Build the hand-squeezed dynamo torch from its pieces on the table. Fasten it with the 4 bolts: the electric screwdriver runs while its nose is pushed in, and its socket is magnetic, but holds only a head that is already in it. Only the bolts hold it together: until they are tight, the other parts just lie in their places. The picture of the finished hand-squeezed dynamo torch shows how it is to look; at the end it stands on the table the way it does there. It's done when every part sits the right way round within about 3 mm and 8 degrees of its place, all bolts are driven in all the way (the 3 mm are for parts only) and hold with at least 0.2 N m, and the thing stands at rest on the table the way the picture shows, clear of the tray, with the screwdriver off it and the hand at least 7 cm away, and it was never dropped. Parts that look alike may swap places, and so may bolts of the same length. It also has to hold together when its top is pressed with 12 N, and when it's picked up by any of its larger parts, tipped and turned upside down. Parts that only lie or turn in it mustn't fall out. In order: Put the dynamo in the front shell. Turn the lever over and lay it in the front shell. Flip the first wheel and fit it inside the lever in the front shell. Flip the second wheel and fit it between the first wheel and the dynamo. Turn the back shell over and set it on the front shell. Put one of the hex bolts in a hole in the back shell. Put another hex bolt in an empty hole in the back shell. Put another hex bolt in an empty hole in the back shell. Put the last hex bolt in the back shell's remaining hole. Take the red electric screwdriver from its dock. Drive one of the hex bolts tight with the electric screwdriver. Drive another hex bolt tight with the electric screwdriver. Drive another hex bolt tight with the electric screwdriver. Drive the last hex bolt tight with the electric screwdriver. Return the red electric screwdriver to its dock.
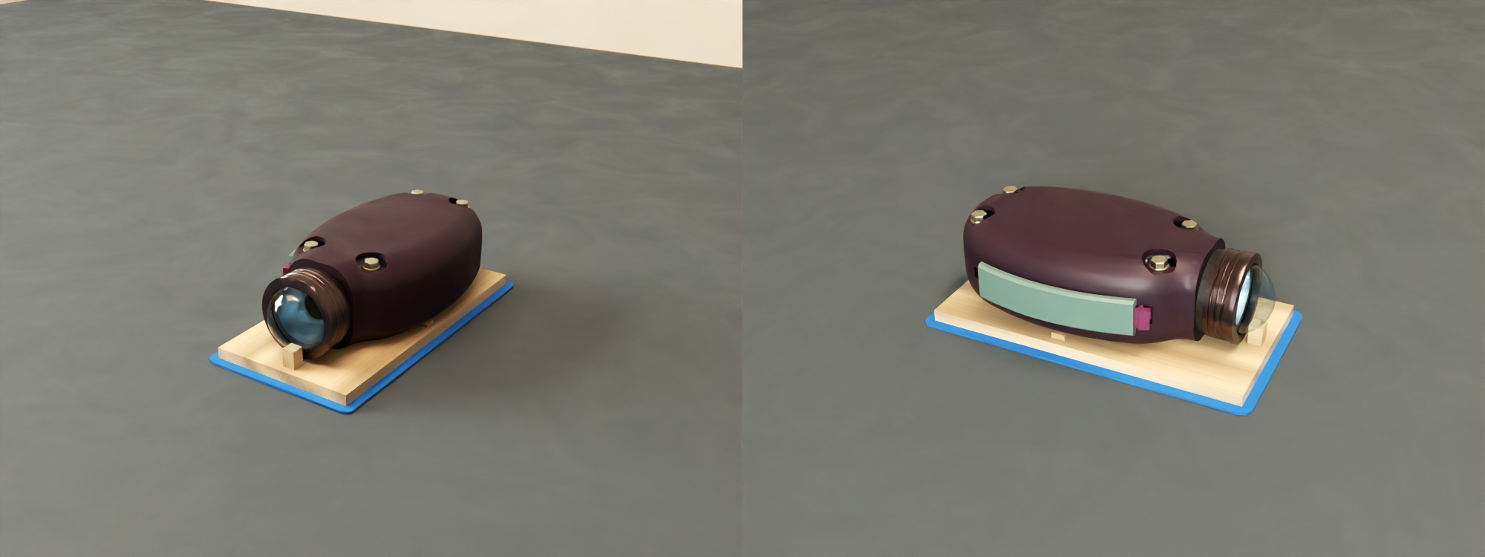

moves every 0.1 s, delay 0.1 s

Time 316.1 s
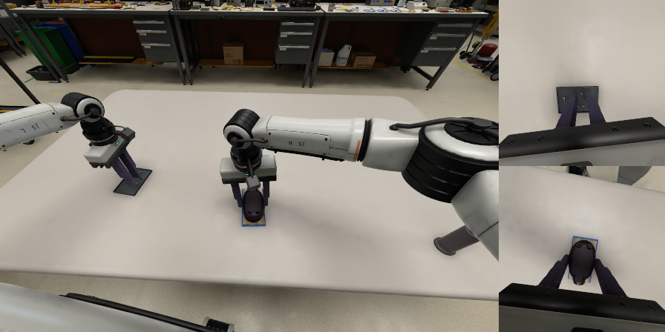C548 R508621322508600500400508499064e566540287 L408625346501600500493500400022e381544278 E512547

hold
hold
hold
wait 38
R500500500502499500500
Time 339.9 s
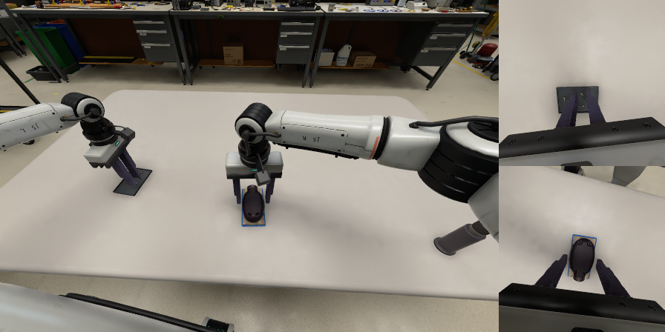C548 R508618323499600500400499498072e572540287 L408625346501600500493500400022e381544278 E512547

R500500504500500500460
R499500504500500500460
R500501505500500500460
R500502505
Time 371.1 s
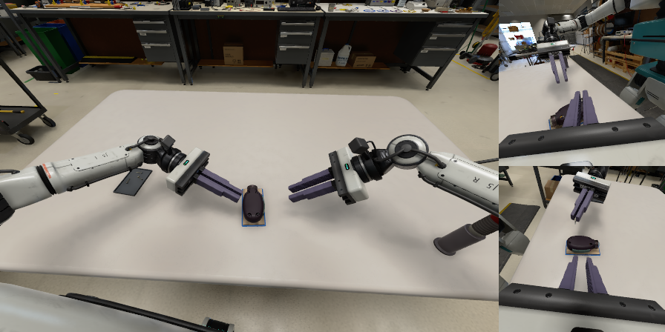C548 R533608321427568509513500599020e624556253 L503604314590523463463498407006e395568285 E512547

L525512491498500489500
L517514495498500493500
L509513497499500496500
L503509498
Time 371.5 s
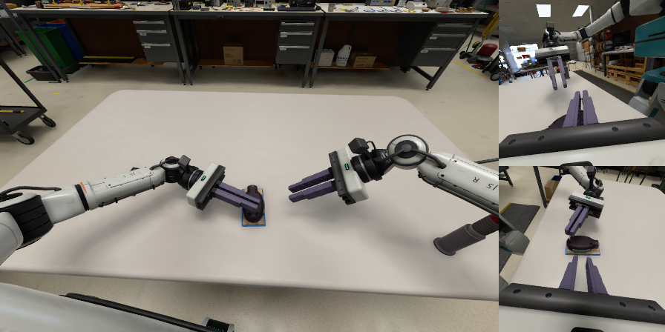C548 R533608321427568509513500599020e624556253 L512610311592510463463500407006e402577285 E512547

L500504500
L500502500
L500501500
hold
hold
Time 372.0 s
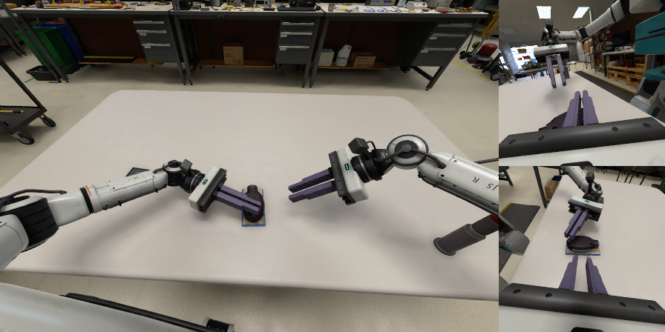C548 R533608321427567509513500599020e624556253 L512611311592510463463500407006e403578285 E512547

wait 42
L501501500
L501502501499500500500
L501503501
L500504500
L500504500
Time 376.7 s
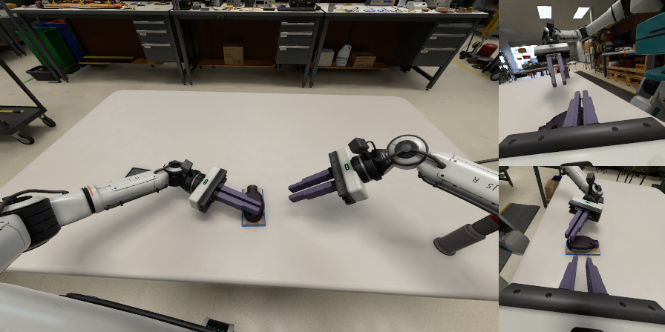C548 R533608321427567509513500599020e624556253 L512612312592510463463500407006e404578285 E512547

L500503500
L500502500
hold
hold
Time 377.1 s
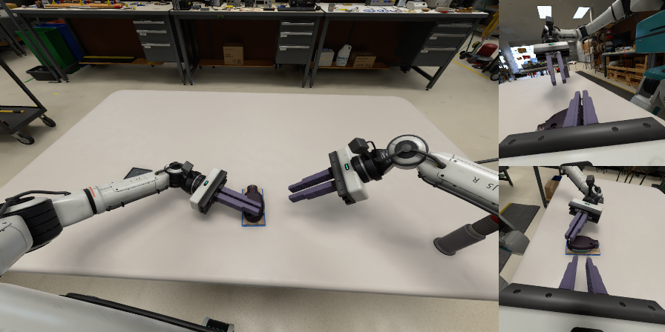C548 R533608321427567509513500599020e624556253 L512613312592510463463500407006e404579285 E512547

L501500499
L500500500
hold
Le499496503
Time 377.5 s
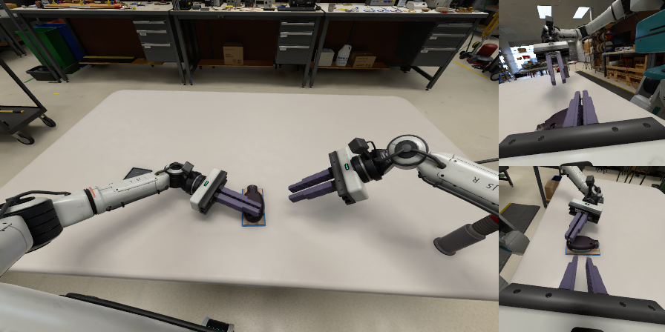C548 R533608321427567509513500599020e624556253 L512614311592510463463500407006e404579285 E512547

hold
hold
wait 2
L500500499
L500500500
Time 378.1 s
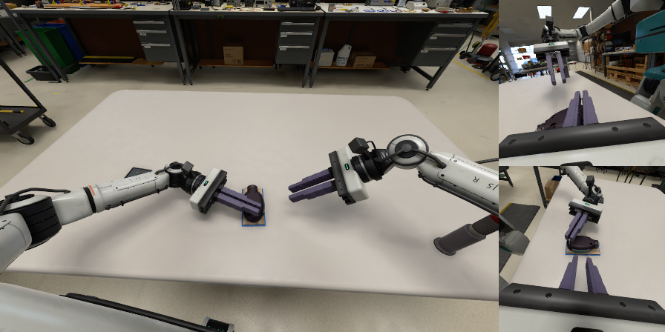C548 R533608321427567509513500599020e624556253 L512613311592510463463500407006e404578285 E512547

hold
hold
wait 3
L500501500
hold
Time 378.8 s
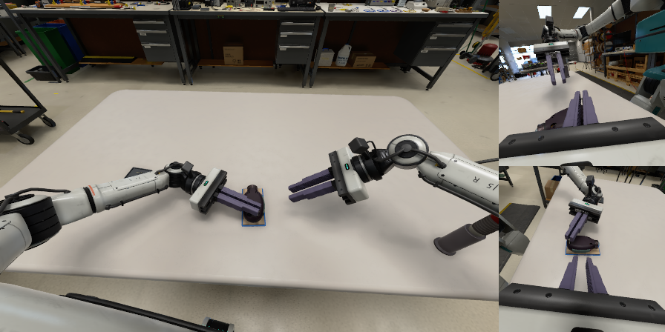C548 R533608321427567509513500599020e624556253 L512613312592510463463500407006e404578285 E512547

hold
hold
L500501500
hold
L500501500
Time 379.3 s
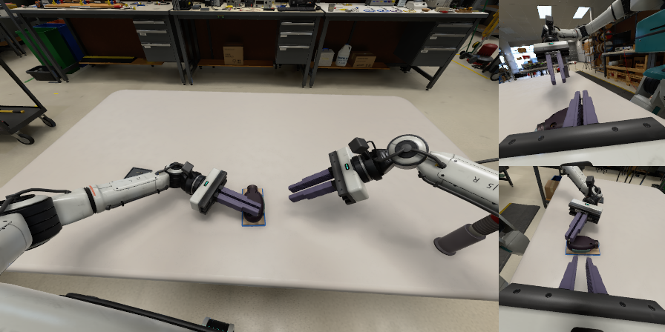C548 R533608321427567509513500599020e624556253 L512614311592510463463500407006e404578285 E512547

hold
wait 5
L500501500
L500503500
L500504500
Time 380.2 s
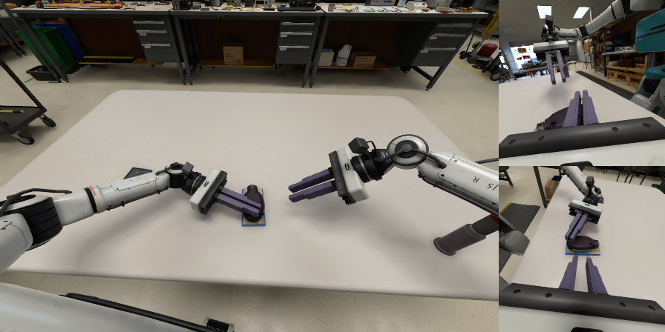C548 R533608321427567509513500599020e624556253 L512615311592510463463500407006e405578285 E512547

L500504500
L500503500
L500503500
L500503500
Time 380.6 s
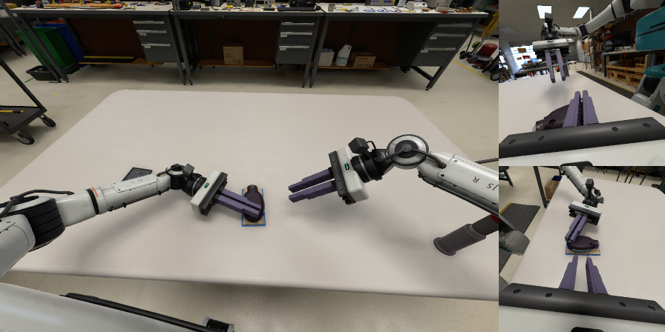C548 R533608321427567509513500599020e624556253 L512616311592510463463500407006e405579285 E512547

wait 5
L500500500500500500514
L500500500500500500505
hold
hold
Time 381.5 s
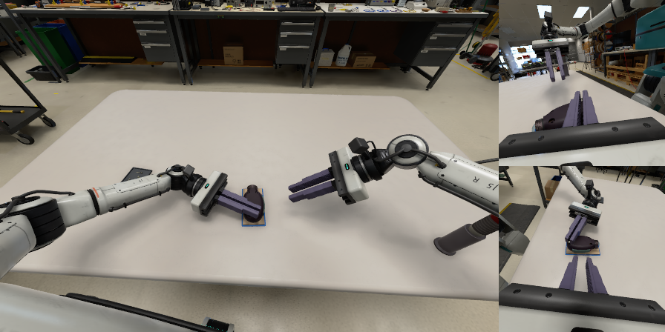C548 R533608321427567509513500599020e624556253 L512616311592510463463500407009e405579285 E512547

hold
hold
hold
hold
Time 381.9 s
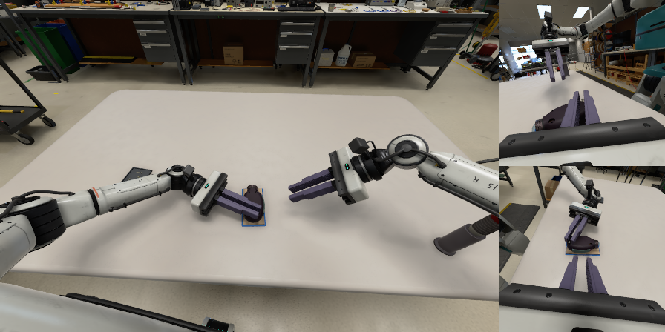C548 R533608321427567509513500599020e624556253 L512616311592510463463500407011e405579285 E512547

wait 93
L500499500
L499498501
L497496502
L493493503501500501500
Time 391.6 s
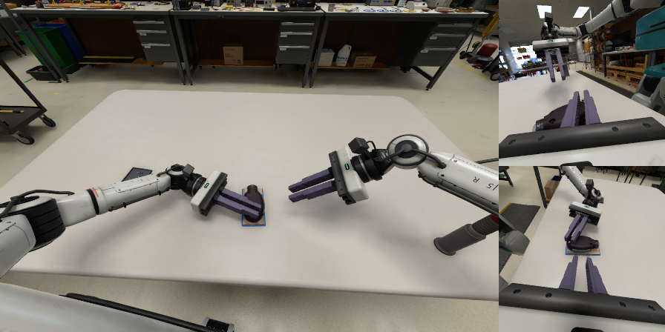C548 R533608321427567509513500599020e624556253 L511615312592510463463500407011e405579285 E512547

L489490504502500502511
L483488506505501503500
L476488507509502505500
L468488509513502507500
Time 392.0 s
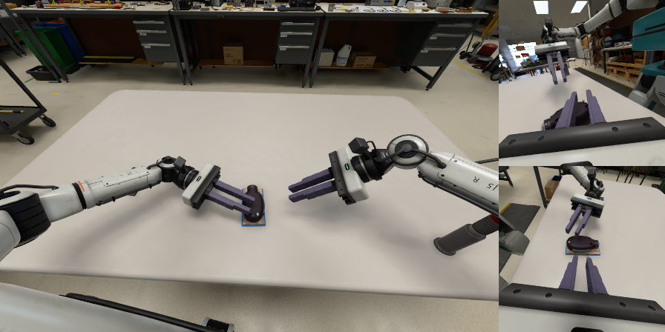C548 R533608321427567509513500599020e624556253 L504611314591518463461505408022e399573285 E512547

L461489511516503509500
L457491513518504511500
L456493513518505511500
L455494513518507512500
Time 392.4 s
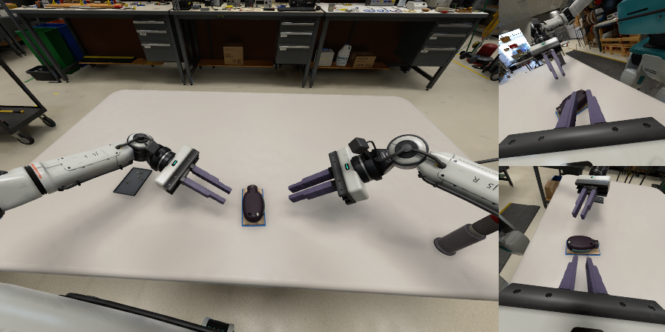C548 R533608321427567509513500599020e624556253 L485607319585541466455523414022e389561282 E512547

L454496513519508512500
L452498514519509512500
L451500514518510513500
L450502514517510514500e492482496
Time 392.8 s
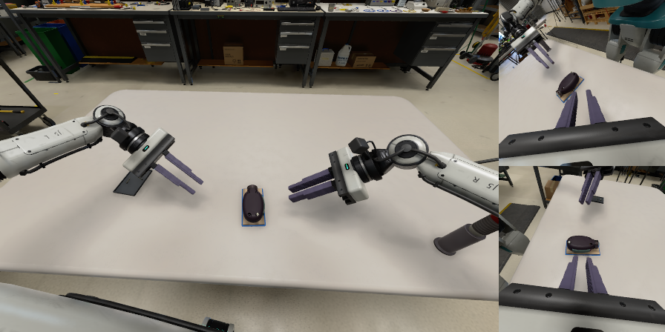C548 R533608321427567509513500599020e624556253 L464606325570565471438535430022e383552279 E512547

L449504515517511514500
L449505515516512515500
L450505515515513515500
L450506515514513515500
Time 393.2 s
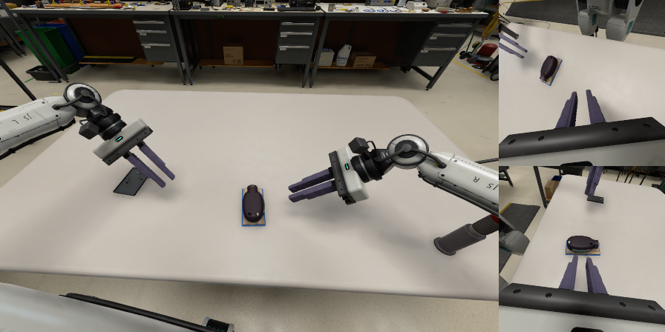C548 R533608321427567509513500599020e624556253 L441608332549585479420535452022e381547277 E512547

L450508515514513515500
L451510515513514515500
L452512515511514516500
L454514515510513516500
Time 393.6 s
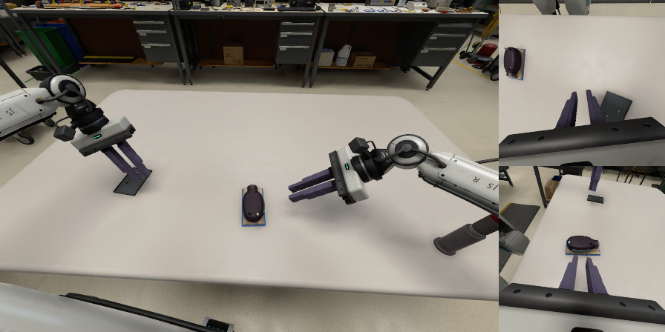C548 R533608321427567509513500599020e624556253 L419613339525596489405522476022e379545275 E512547

L457515514509513515500
L462517512507511513500
L469518510505509511500
L479517507504506508500
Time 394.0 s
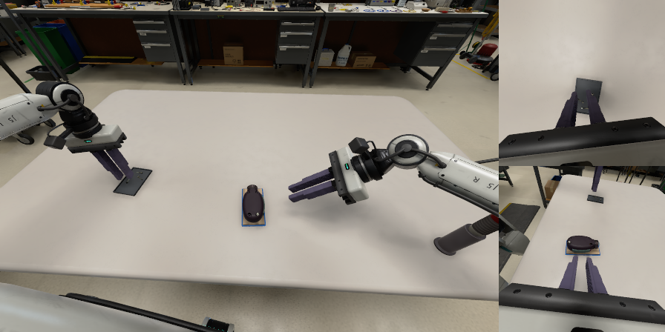C548 R533608321427567509513500599020e624556253 L401620344505600497400504495022e379545275 E512547

L488516503503504505500
L494512501
L499507501
hold
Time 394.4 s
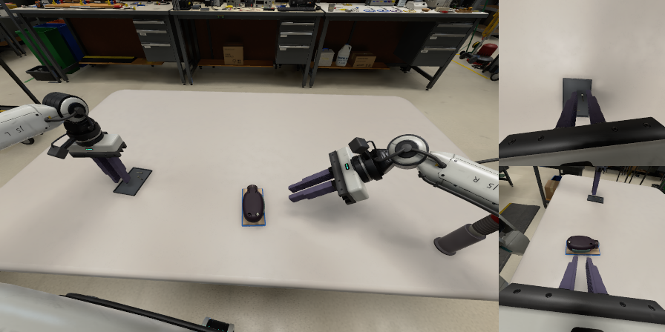C548 R533608321427567509513500599020e624556253 L398625345500600500400500498022e379546274 E512547

L500501500
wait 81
L500500500500500500491
hold
hold
hold
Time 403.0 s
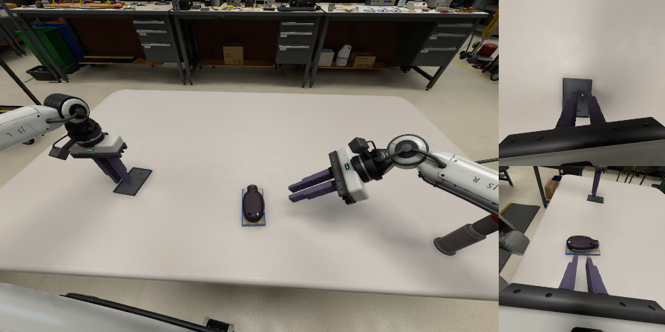C548 R533608321427567509513500599020e624556253 L398625345500600500400500498017e379546274 E512547

hold
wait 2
L500504500500501500500
L500509499500502500500
L499511499
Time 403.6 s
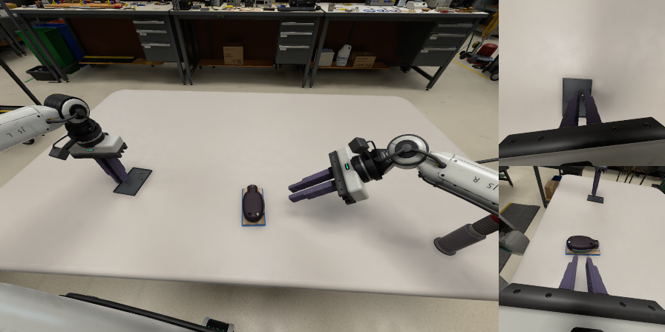C548 R533608321427567509513500599020e624556253 L398627345500600500400500499013e379547275 E512547

L499510499500501500500
L500507500
L500504500
L500502500
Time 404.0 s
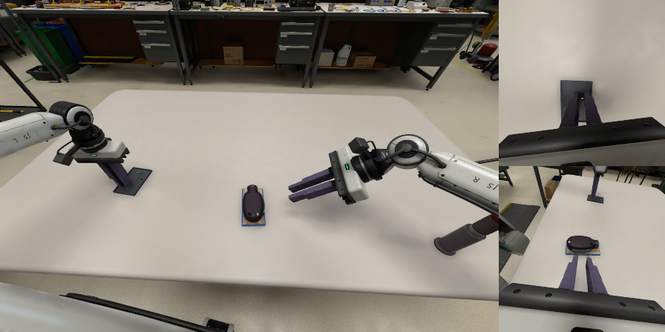C548 R533608321427567509513500599020e624556253 L398630345500600500400500501013e379548275 E512547

hold
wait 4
L500500500500501500487
hold
hold
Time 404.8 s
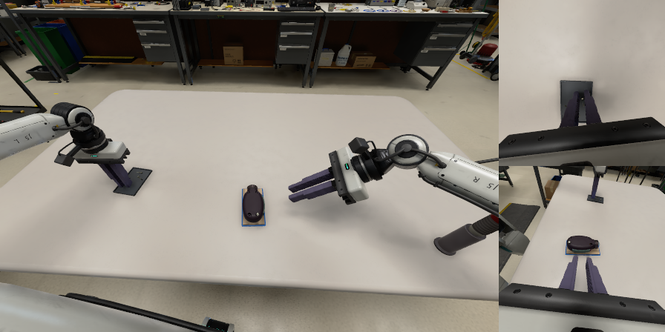C548 R533608321427567509513500599020e624556253 L398631345500600500400500501010e379548275 E512547

hold
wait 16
L500497500
L502493499499499499500
L508488498498497497500e499493501
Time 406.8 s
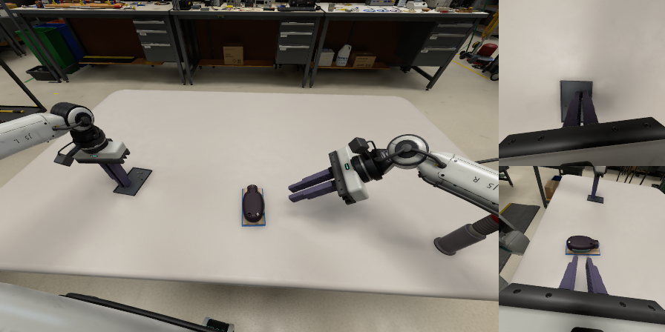C548 R533608321427567509513500599020e624556253 L398630345500600500400500501006e379547275 E512547

L515483496497495495500
L525479492496492491500
L533479489494490488500
L540480487492488487500
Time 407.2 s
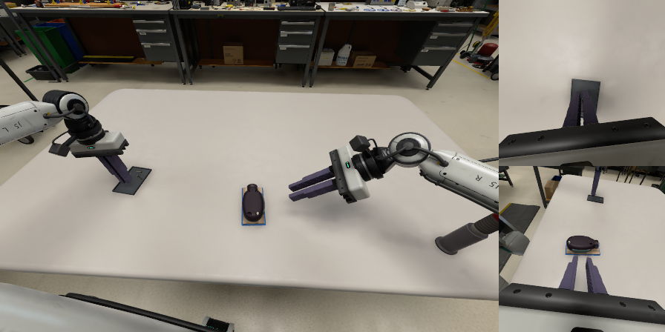C548 R533607321427567509513500599020e624555253 L407621342511599495401511491006e379544275 E512547

L545481486490487485500
L547482485489486485500
L547484484488486485500
L548486484487487484500
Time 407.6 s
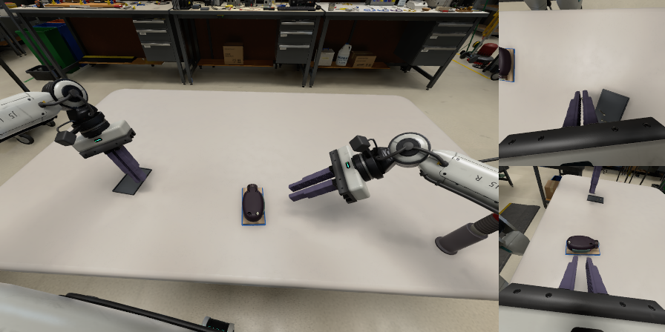C548 R533607321427567509513500599020e624555253 L427612336534593486409528468006e379544276 E512547

L549487485486487484500
L550488485485487485500
L550490484484487485500
L550491484483488485500
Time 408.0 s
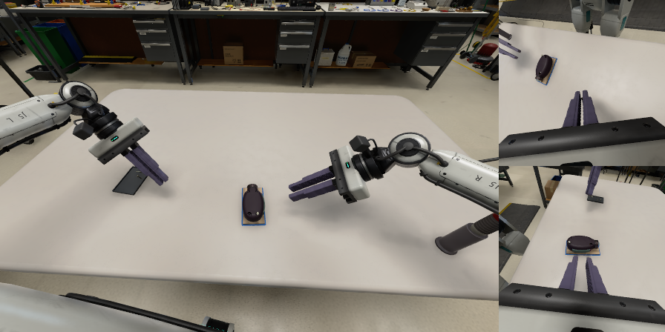C548 R533607321427567509513500599020e624555253 L449607329558578476426537444006e381548278 E512547

L549492485483489486500
L549493485482490486500
L549495484481490486500
L549498484480491487500e511515506
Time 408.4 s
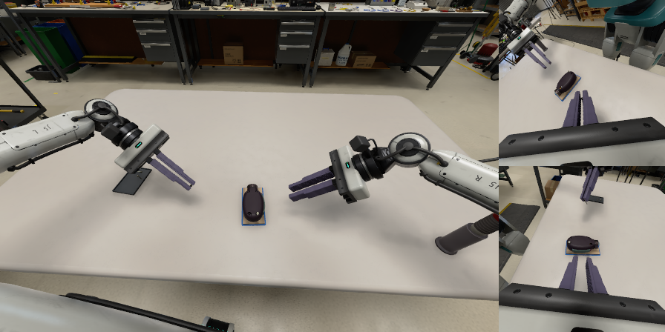C548 R533607321427567509513500599020e624555253 L471603322577556468445532423006e384554280 E512547

L548500484480493487500
L547503485480494487500
L545506487480495488500
L539508489482496490500
